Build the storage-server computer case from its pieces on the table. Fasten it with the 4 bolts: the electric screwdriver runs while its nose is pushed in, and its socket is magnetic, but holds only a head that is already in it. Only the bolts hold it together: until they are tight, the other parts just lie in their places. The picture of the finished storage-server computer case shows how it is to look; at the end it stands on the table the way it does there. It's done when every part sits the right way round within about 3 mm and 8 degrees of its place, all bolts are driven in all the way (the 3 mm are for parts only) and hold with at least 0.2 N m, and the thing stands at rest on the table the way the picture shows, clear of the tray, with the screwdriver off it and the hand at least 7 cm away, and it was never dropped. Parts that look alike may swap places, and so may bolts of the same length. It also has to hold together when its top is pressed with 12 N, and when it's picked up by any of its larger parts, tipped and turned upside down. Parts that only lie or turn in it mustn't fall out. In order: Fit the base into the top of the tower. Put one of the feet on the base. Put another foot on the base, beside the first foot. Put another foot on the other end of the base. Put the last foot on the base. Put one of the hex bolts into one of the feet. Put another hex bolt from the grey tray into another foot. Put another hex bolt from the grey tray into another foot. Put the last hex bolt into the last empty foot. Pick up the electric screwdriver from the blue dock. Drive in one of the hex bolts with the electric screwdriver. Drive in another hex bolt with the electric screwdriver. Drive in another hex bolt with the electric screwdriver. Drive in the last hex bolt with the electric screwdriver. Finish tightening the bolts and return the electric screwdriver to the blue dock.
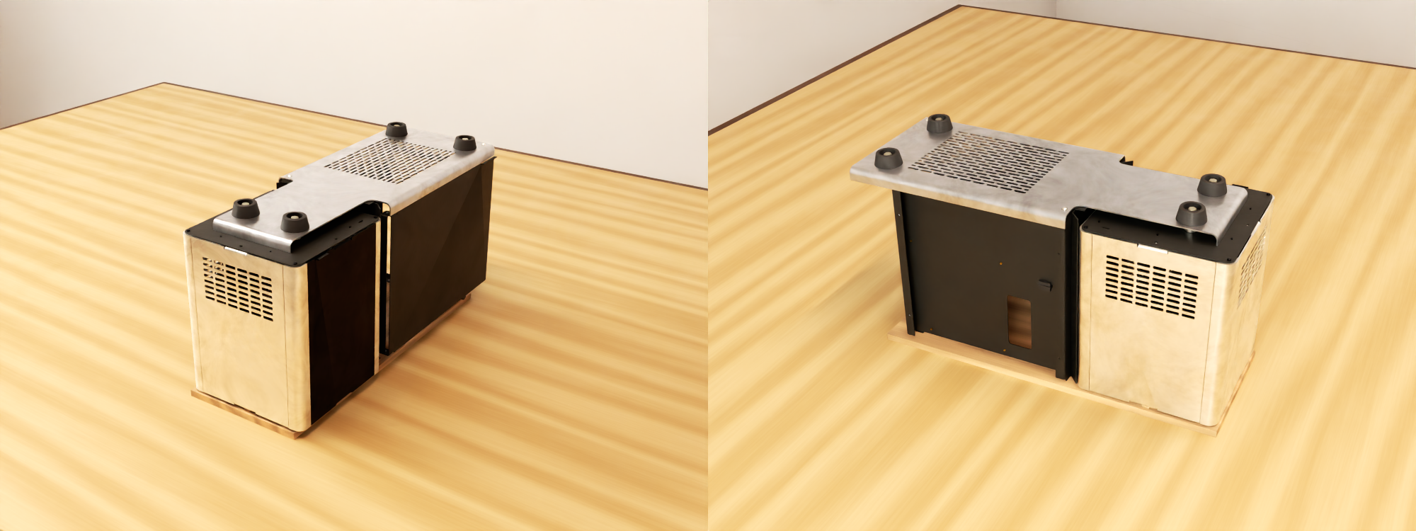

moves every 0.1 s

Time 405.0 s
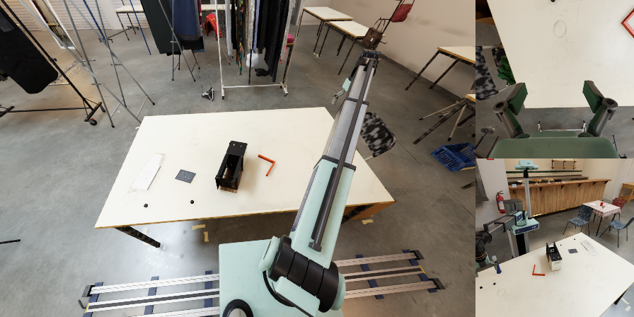C552 R647629450501600501400501491096e635577429

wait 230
R497501499
R493502498
R482505495500499500500
R471507492500497500500
R457510489500492500500
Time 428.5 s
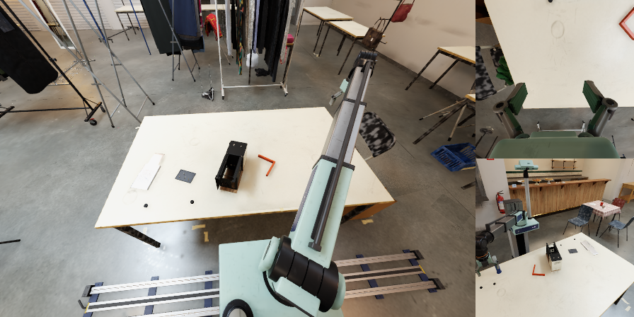C552 R642630449501600501400501490096e631578427

R449511486500486500500
R444513486500480500500
R445514485500475500500
R447515486500471500500
R449514486500469500500
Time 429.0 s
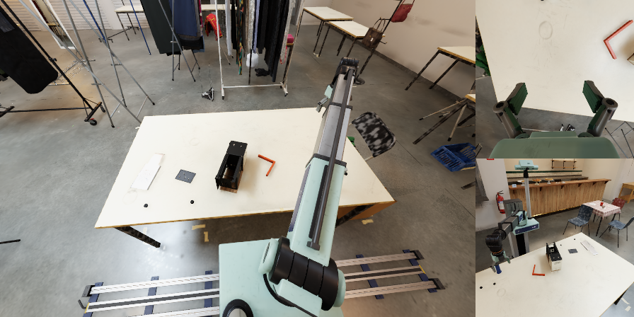C552 R621635443501600501407501464096e612583421

R448514486500468500500
R448514486500468500500
R447513487500468501500
R447512487500468501500
R447512487500468501500
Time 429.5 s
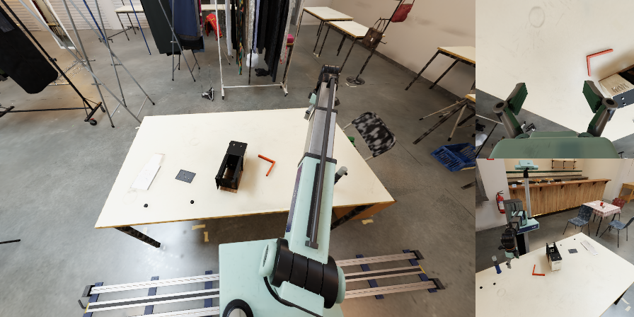C552 R603640438500600501428501431096e593588415

R447513486500468500500
R447513487500468500500
R446514487500468500500
R447514487500468500500
R447514487500468500500
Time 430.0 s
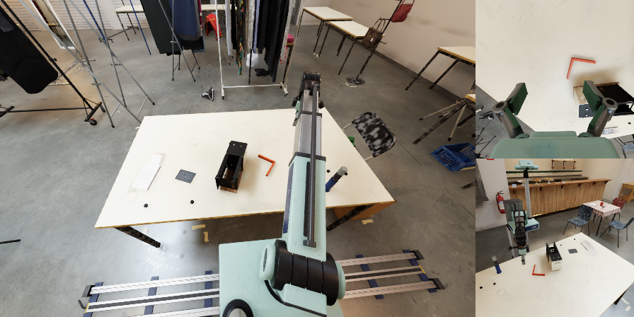C552 R582645433500600501464501407096e574593409

R447514486500468500500
R447513486500468500500
R448514486499468500500
R449514486499468500500
R450515486500469501500
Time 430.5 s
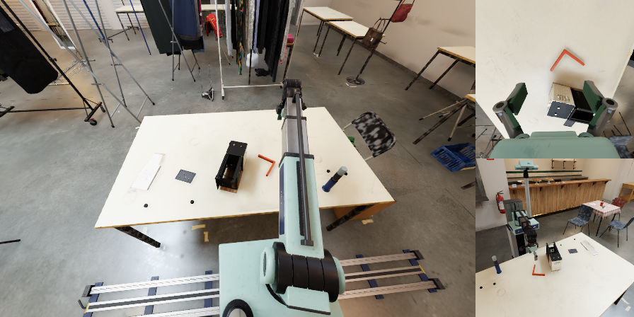C552 R561651428500600501508501400096e556598403

R450514486500469501500
R449514486500468501500
R448514486500468500500
R448515486500468500500
R448515485500468500500
